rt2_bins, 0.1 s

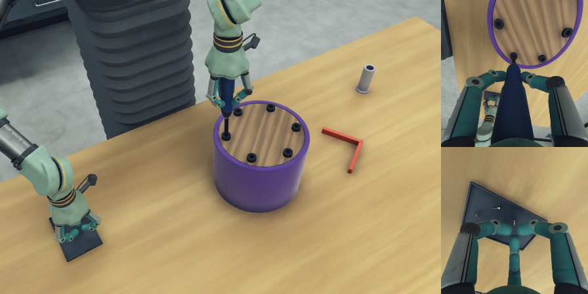R 491 -382 26, 0 0 -100, 100 0 0, 11, tips 0 -14 132, 12 7 132, -12 7 132. L 538 32 328, 1 -2 -100, 71 71 -1, 22, tips 0 20 146, 19 -12 147, -12 -7 145. Base. Camera 1130 -341 973, -56 34 -76, 51 86 0

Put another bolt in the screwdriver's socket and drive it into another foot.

0 128 128 128 128 128 128 234 128 128 128 128 128 128 128 128 128 128 128 130 128 128 128 242 128 128 128 128 128 128 128 128 128 128 128 128
